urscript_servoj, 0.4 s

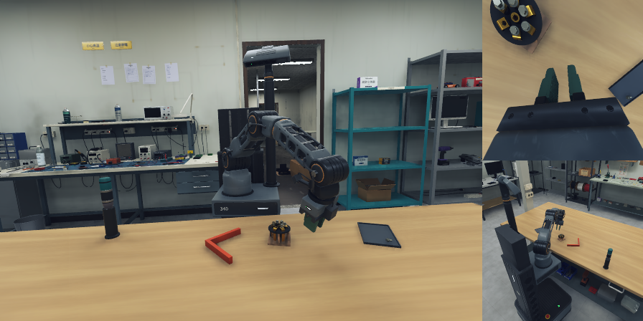R joints -30 53 64 5 86 -14, 493 275 76, -40 -12 -91, -65 74 19, 20. Torso joints 405. Base. Camera 1158 143 369, -98 -11 -15, -10 99 -4
servoj([-0.5296, 0.9253, 1.1187, 0.0934, 1.5088, -0.2526])
rq_move(201)
set_torso([0.405])
set_base([0.000, 0.000, 0.0000])

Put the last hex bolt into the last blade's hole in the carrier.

servoj([-0.5781, 0.8825, 1.1746, 0.1737, 1.3443, -0.4788])
set_base([0.000, 0.000, 0.0003])
